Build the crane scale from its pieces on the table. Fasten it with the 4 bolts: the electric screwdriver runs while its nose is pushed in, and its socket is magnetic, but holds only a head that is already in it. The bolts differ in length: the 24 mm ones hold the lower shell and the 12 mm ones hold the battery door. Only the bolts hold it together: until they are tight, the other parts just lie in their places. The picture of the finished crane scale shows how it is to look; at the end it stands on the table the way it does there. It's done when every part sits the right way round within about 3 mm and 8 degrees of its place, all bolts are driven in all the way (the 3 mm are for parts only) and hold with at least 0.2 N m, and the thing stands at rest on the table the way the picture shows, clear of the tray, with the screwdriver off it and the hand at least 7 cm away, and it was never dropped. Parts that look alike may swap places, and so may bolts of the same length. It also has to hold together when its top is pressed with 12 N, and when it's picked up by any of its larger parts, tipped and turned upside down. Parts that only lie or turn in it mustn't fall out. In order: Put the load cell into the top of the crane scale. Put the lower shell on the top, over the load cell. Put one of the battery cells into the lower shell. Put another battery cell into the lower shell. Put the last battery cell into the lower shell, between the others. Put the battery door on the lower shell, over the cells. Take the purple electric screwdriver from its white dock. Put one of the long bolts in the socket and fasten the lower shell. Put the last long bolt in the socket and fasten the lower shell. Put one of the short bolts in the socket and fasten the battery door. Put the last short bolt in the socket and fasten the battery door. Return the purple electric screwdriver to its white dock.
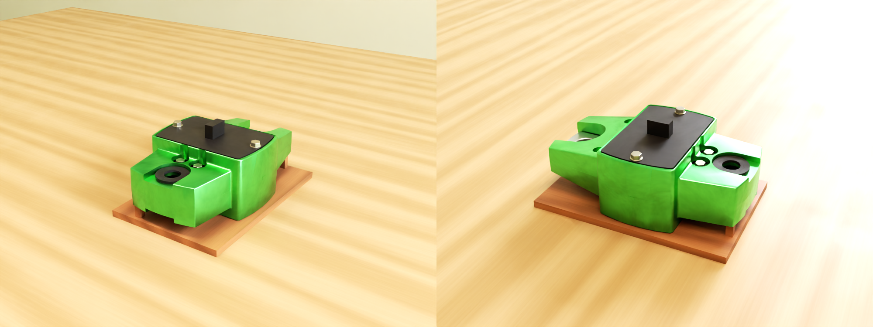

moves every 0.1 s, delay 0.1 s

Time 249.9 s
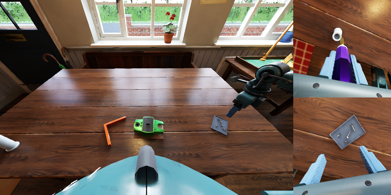C543 R605595327500600500587500550073e631538257 L333559301501600501598499518028e364536241 E500543

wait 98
R501502501500502500518 L503500500
R502506505500505501500 L509501501
R506513511500511501500 L518505504
R511521517500518500500 L530509508
R513528520500521500500 L542511511
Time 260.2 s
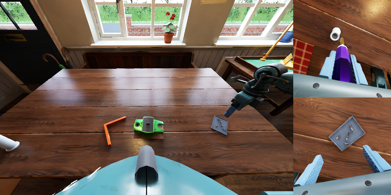C543 R607598330499600500592501540091e630539260 L338561302501600501598499518028e364536238 E500543

R511531518501518500500 L551507512
R507528513501513500500 L556503511
R504522507501507500500 L558501511
R502514502 L557500512
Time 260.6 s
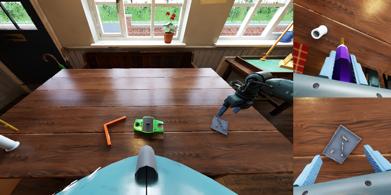C543 R610609337499600500598501519091e629542265 L356564307501600501598499518028e364536237 E500543

R500506500 L557501513
L557501514
L558500514e503500527
L557498513500501500500
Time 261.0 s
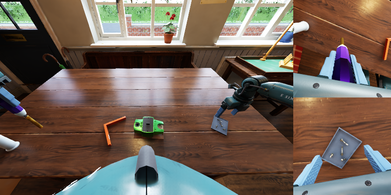C543 R611613337499600501599501517091e628543265 L379565312501600500598499518028e365537243 E500543

L557497512e506498533
Re500503500 L556497512
L555496512500501499500e512498538
Re500505500 L555496512500502499500
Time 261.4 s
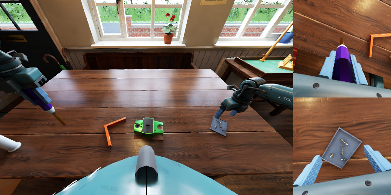C543 R611614337499600501599500517091e628543265 L405566318500600500598500517028e369539262 E500543

L555494512500503500500e517489539
Re501505500 L555496512500503500500e520483538
L555492513e522475535
Re501506500 L555493511500502499500e527478535
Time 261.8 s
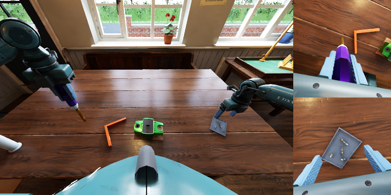C543 R611615337499600501599500517091e628544265 L425565322500600499599500514028e374537274 E500543

L555489511500503500500
L555490510500504500500e534481535
L555492510500504499500e535478531
L555492511501504499500
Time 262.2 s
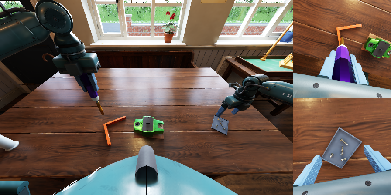C543 R611611337499600501599500517091e628542265 L448558327500600499599500510028e387525289 E500543

L555492512501504500500e542484528
L553493512500504500500
L550491511500503500500
L540492508501502499500
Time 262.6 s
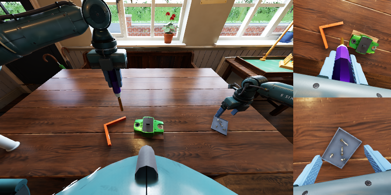C543 R611613337499600501599500517091e628542265 L473556332500600498600500504028e409518303 E500543

L528493505501502499500
L515495503
L506497501
hold
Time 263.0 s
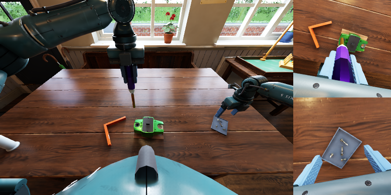C543 R611613337499600501599500517091e628542265 L483554334501600499600499502028e416517306 E500543

hold
hold
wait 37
R500500500500499500500
R500500500500495500500
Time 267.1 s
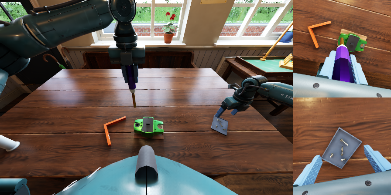C543 R611613337499600501599501517091e628542265 L484554334501600499600499502028e416517306 E500543

R500501500500488500500
R499501499500480500500
R499502498500472500500
R499502497500465500500
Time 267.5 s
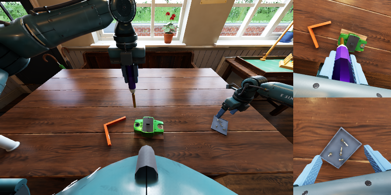C543 R611613337499600501593500538091e628542265 L484554334501600499600499502028e416517306 E500543

R500502497500461500500
R500502498500459500500
R500503498500459500500
R499503498500459500500
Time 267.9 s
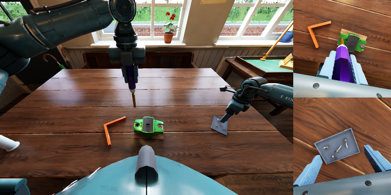C543 R610614336499600500565500576091e628542265 L484554334501600499600499502028e416517306 E500543

R500503497500459500494
R500503497500459500500
R500503498500459500484
R500503498500459500500
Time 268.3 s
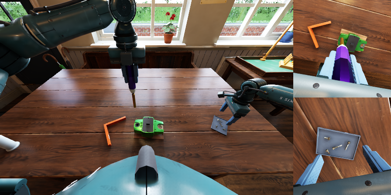C543 R610615335499600500504500600080e629543264 L484554334501600499600499502028e416517306 E500543

R500503497500459500483
R500503497500459500500
R500503497500461500482
R500503498500463500500
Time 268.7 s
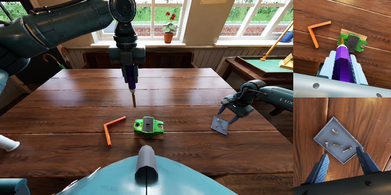C543 R610617334499600499448500585054e629544263 L484554334501600499600499502028e416517306 E500543

R500502498500464500481
R500502498500467500500
R500503498500471500481
R499503498500475500500
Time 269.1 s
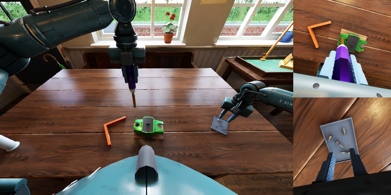C543 R610618333500600499413500550027e629544263 L484554334501600499600499502028e416517306 E500543

R499503498500477500492e500497500
R500504499500478500500
R500505499500481500500
R500507499500486500500
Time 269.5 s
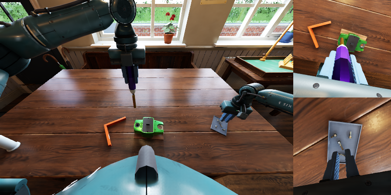C543 R610620333500600499402500519014e629545263 L484555334501600499600499502028e416517306 E500543

R500505499500492500500 L500499500
hold
hold
R500500500
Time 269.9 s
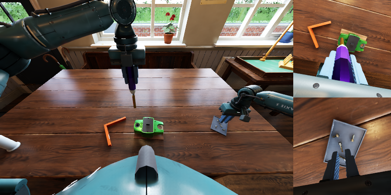C543 R610622332500600499400500509014e629545263 L484555334501600499600499502028e416517306 E500543

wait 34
R500501500500500500496
R501503500
R501505500
R500506500
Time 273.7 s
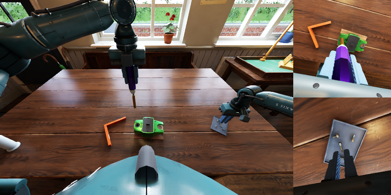C543 R610623332500600499400500509010e629545263 L484555334501600499600499502028e416517306 E500543

R500506499
R500506499
R500506500
R500506500500499500500
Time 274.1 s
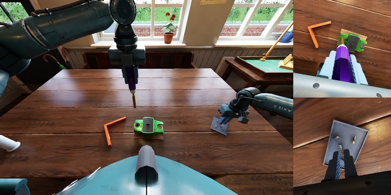C543 R610626332500600499400500509010e629546264 L484555334501600499600499502028e416517306 E500543

R500506499
R500506499
R500505500
R500504501
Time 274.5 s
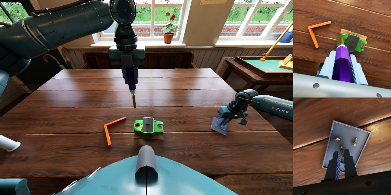C543 R610628332500600499400500509010e628547264 L484555334501600499600499502028e416517306 E500543

R500504500
R500505500
R500504500
R500504500
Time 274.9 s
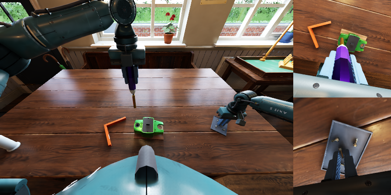C543 R610630332500600499400500509010e628547265 L484555334501600499600499502028e416517306 E500543

R500504500
hold
R500500500
hold
hold
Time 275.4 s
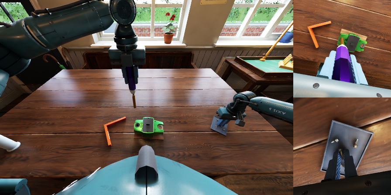C543 R610630332500600499400500509010e628548265 L484555334501600499600499502028e416517306 E500543

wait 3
R500500500500500500503
R500500500500500500503
R500499499500500500496
R500499498
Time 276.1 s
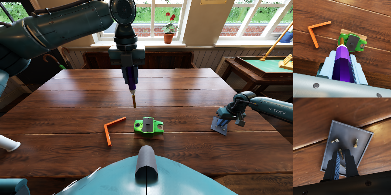C543 R610630332500600499400500509009e628548265 L484555334501600499600499502028e416517306 E500543

R500499497
hold
R500500499500500500494
hold
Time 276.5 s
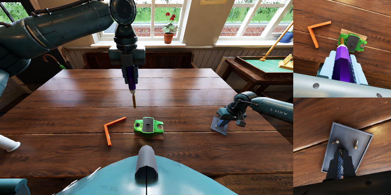C543 R610630331500600499400500509003e628547264 L484555334501600499600499502028e416517306 E500543

hold
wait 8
R500495500
R499488500
R495476499499501501500
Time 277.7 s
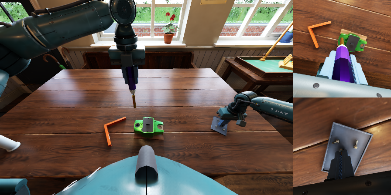C543 R610628331500600499400500509003e629547264 L484555334501600499600499502028e416517306 E500543

R489466498497503503500
R473467499492506507500
R456476498487510511500
R443485498483512513500
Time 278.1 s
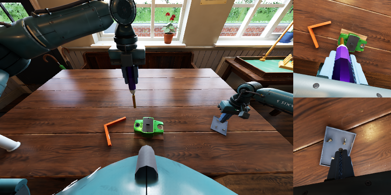C543 R602617331493599492401494515003e629545264 L484555334501600499600499502028e416517306 E500543

R439491497482513514500
R438494498482514515500
R438494498482514515500e483508527
R437493499483514515500
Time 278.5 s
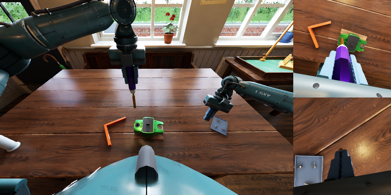C543 R574612329467589469410481539003e621548279 L484555334501600499600499502028e416517306 E500543

R437492500483514515500
R438492500482514515500
R438492500482514515500
R439492501483514515500
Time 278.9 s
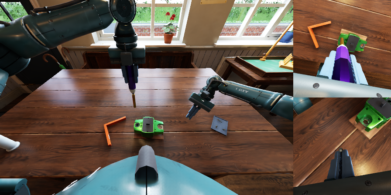C543 R551609329446573458423477559003e615552286 L484554334501600499600499502028e416517306 E500543

R440492501483514515500e481517513
R440492502483514515500
R439492503483515515500
R439492503482515515500
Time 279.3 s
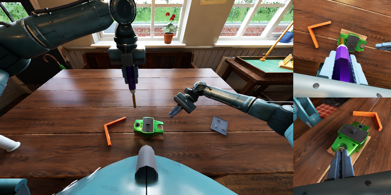C543 R526606330424548456441480578003e606560291 L484555334501600499600499502028e416517306 E500543

R440491503482514515500
R440491504483514515500e477524505
R441491505484514515500
R447492503486512512500
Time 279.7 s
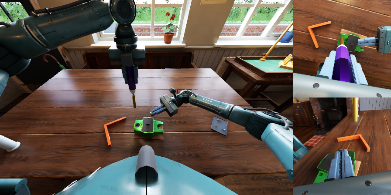C543 R498602332408516465464493593003e594573294 L484555334501600499600499502028e416517306 E500543

R454493500490509508500
R467494497495505505500
R478495496
R489497497
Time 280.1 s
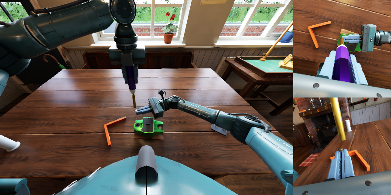C543 R483599331404505472472500596003e588579295 L484555334501600499600499502028e416517306 E500543

hold
hold
hold
hold
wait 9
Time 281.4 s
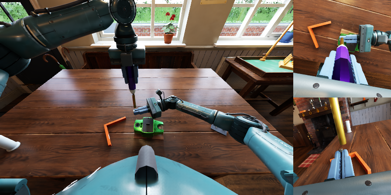C543 R482599331404505472472500596003e587579295 L484555334501600499600499502028e416517306 E500543

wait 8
L499500498
L498502496
L497503494
L497504494
R500499500 L498504495
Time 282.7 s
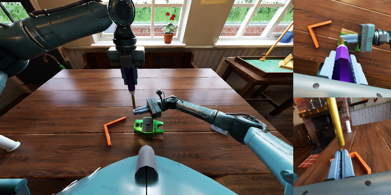C543 R482599331404505472472500596003e587579295 L483556333501600499600499502028e415518306 E500543

L498504498
L499504500
L499504500
L500505500
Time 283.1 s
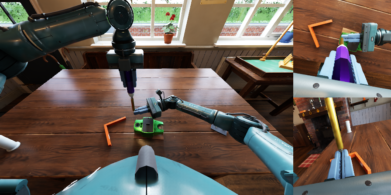C543 R482599331404505472472500596003e587578295 L482558332501600499600499502028e413519306 E500543

L500506500
L500507500
L500507500
hold
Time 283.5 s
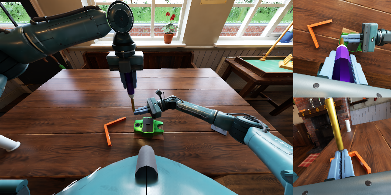C543 R482600331404506472472500596003e587578295 L482559332501600499600499502028e413519306 E500543

hold
L500500500
L500498500
hold
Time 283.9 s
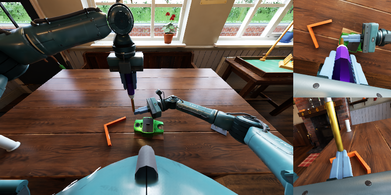C543 R482599331404506472472500596000e587578295 L482559332501600499600499502028e413520306 E500543

hold
L500501500
hold
hold
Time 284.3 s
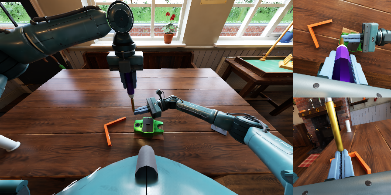C543 R482599331404505472472500596003e587578295 L482559332501600499600499502028e413519306 E500543

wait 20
L500500500
L501499500
L501498499
R500500500500501500514 L501498499
R500501500500501500511
hold
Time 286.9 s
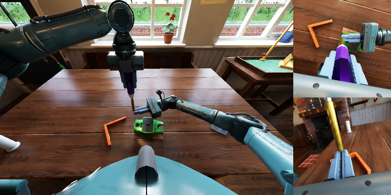C543 R482599331404505473473500596010e587578295 L482559331500600499600500502028e414519306 E500543

hold
R503500501
R509500502
R520500505499500499500 L502500498501500500500
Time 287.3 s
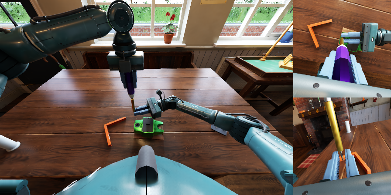C543 R482599331404505473473500596014e588579295 L482559331501600499600499502028e413519306 E500543

R533500507499502496500 L505502494502500500500
R543500507498505492500e532480491 L510506486505500500500
R550502504496508486500 L516512477509500500500
R553505504495510481500 L519517474510500500500
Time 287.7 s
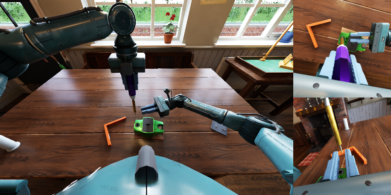C543 R497599333403512477477504597014e601571290 L485561328501600505600499502028e414519306 E500543

R554507504495511479500 L517521476509500500500
R556508505494511479500 L512521484506500500500
R557508504494511479500 L506517491503500500500
R557507503494511479500 L502511497
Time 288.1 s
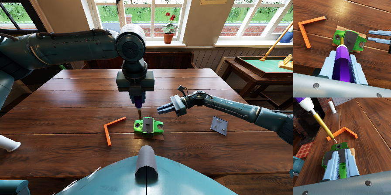C543 R517602335407536489494515599014e613562285 L491569320500599516600500502028e416521307 E500543

R555506503495511479500
R556506502495511479500e518471481 L500500499
R558505502495512479500 L500498499501500500500
R559505502494512479500 L500499500
